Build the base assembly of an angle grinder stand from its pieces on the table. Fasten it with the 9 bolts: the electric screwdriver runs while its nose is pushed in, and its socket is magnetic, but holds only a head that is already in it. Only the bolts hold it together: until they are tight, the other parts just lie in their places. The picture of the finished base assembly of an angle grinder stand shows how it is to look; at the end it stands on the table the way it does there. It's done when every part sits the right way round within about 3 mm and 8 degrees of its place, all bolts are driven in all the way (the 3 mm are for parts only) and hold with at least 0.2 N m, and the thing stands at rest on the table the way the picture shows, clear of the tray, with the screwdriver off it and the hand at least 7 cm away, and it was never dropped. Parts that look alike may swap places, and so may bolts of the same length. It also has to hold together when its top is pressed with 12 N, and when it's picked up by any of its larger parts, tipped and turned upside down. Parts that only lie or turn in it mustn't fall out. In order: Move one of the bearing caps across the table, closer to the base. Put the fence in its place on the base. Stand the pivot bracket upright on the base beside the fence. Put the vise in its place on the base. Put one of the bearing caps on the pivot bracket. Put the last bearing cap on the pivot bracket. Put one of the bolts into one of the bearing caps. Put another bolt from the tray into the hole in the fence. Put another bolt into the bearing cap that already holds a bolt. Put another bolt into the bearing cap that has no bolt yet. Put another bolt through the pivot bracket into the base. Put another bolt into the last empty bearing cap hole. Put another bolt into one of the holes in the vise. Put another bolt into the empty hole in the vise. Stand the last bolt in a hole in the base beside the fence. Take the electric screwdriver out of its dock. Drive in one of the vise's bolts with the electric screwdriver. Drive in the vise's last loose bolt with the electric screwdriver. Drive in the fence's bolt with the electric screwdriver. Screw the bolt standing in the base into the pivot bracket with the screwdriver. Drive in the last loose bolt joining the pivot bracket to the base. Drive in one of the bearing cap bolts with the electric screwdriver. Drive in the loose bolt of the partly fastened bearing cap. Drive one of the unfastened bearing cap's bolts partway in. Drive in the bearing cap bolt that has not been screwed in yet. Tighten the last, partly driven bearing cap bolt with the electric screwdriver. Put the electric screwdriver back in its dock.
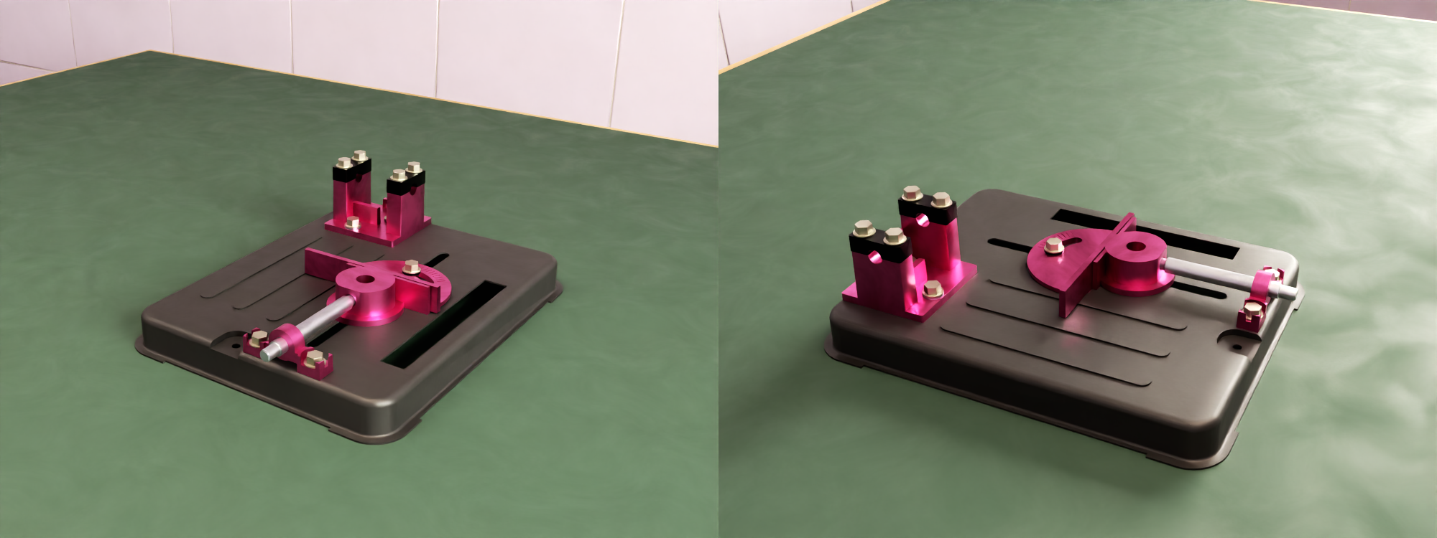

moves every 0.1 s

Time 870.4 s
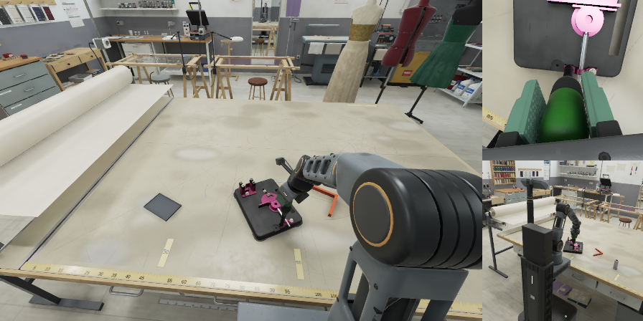C539 R540638362480595526579500561036e546542280

hold
hold
hold
hold
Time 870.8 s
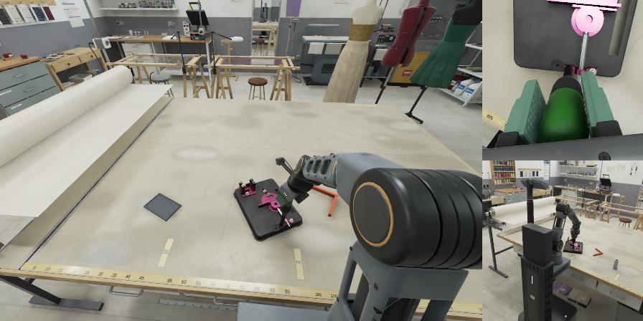C539 R540638362480595526579500561036e546542280

hold
hold
hold
hold
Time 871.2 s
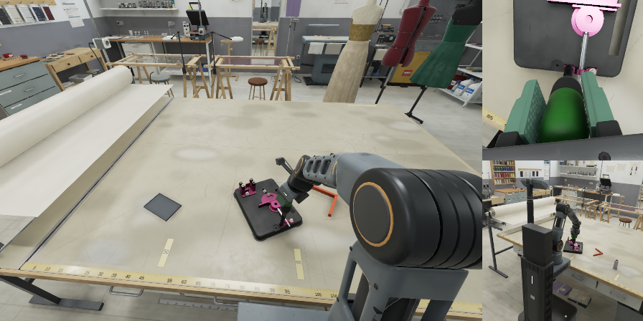C539 R540638362480595526579500561036e546542280

hold
hold
hold
hold
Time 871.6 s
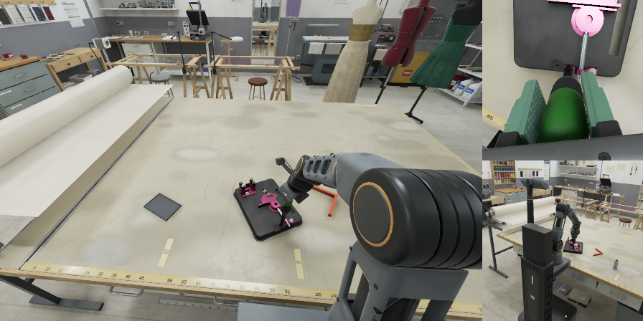C539 R540638362480595526579500561036e546542280

hold
hold
hold
hold
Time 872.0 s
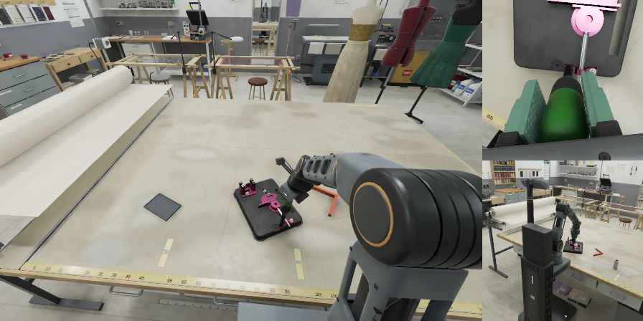C539 R540638362480595526579500561036e546542280

hold
hold
hold
hold
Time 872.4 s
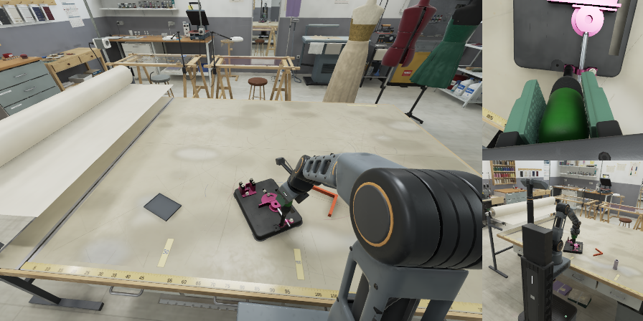C539 R540638362480595526579500561036e546542280

hold
hold
hold
hold
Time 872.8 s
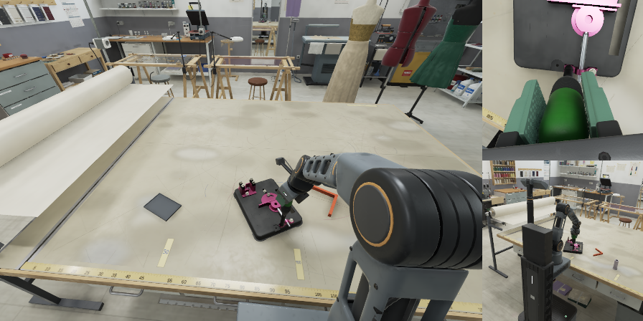C539 R540638362480595526579500561036e546542280

hold
hold
hold
hold
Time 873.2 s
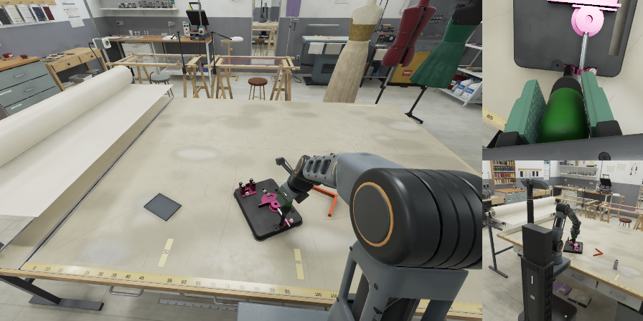C539 R540638362480595526579500561036e546542280

hold
hold
hold
hold
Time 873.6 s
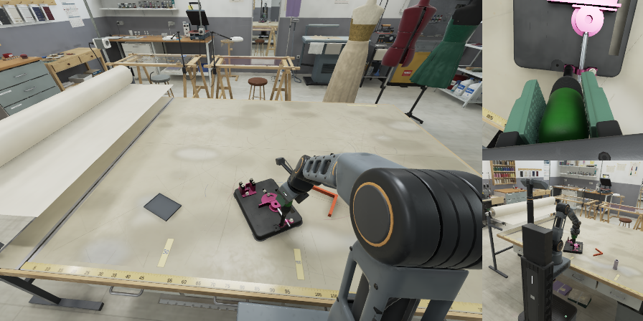C539 R540638362480595526579500561036e546542280

hold
hold
hold
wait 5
R500502500
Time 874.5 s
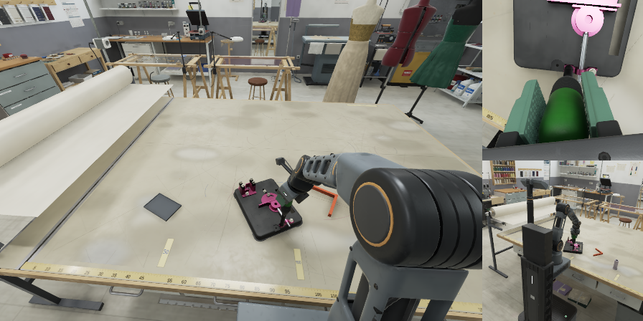C539 R540638362480595526579500561036e546542280

R500497500
R500489500
R500478500
R499466500
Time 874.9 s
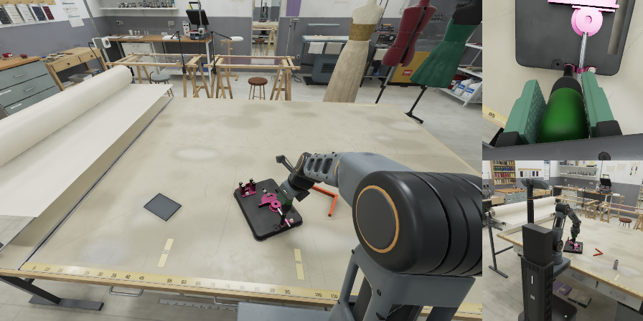C539 R540634362481595526579500561036e546541277

R499456500
R500451501
R500448501
R500447500
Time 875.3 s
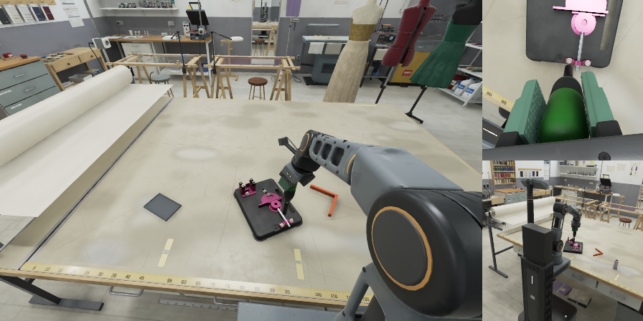C539 R540615362481595526579500561036e545539269

R501446500
R503445500
R505446501
R507449503
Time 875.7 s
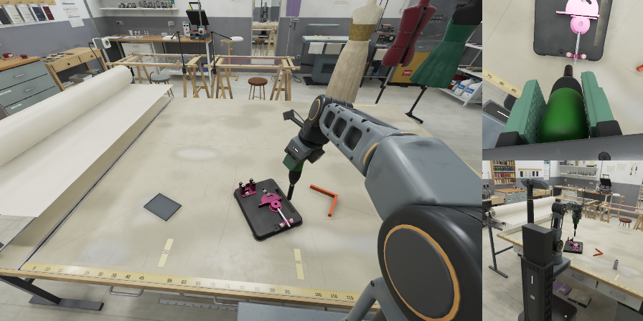C539 R540595362481595526579500561036e545539265

R513457506
R518471509500500501500
R518504509
R515534507
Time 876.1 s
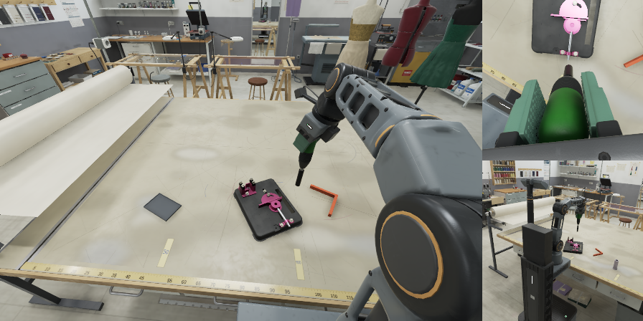C539 R547582365480594526579500561036e546539268

R510551504
R507552502
R504552501
R502551501
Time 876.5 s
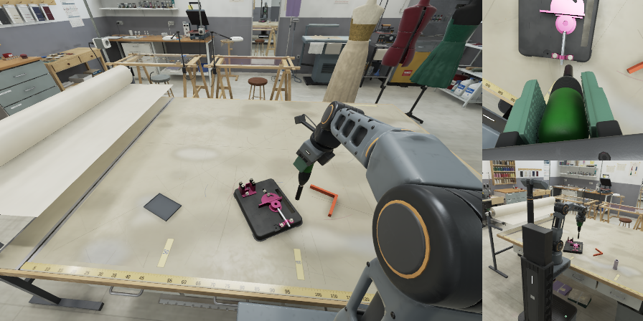C539 R550604367480594526579500561036e547540272

R501550500
R500546500
R500539500
R500529500
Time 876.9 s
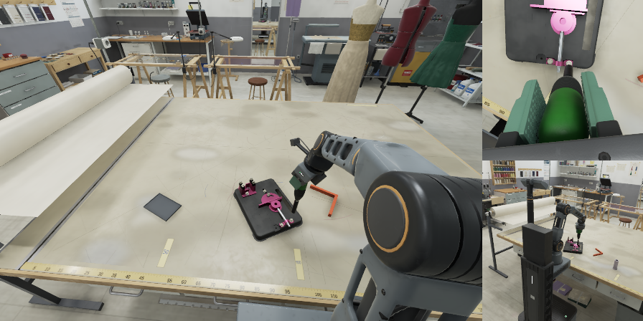C539 R550623367480594526579500561036e548541278

R500515499
hold
hold
hold
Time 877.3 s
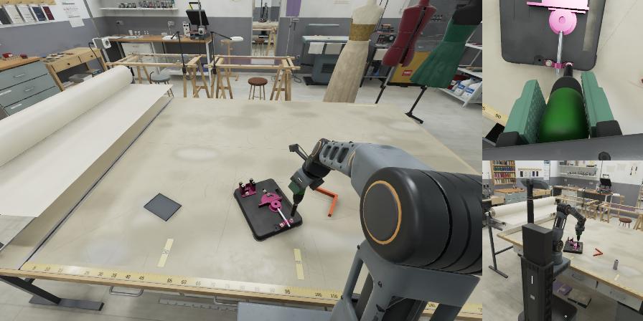C539 R550627367480595526579500561036e549542279

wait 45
R500500499
R501505499
R501512498
R501515498
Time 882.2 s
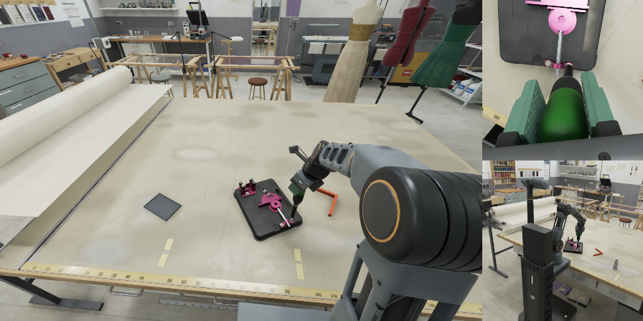C539 R551630366480594526579500561036e549542280

R500514499
R500510500
R500507500
R500504499
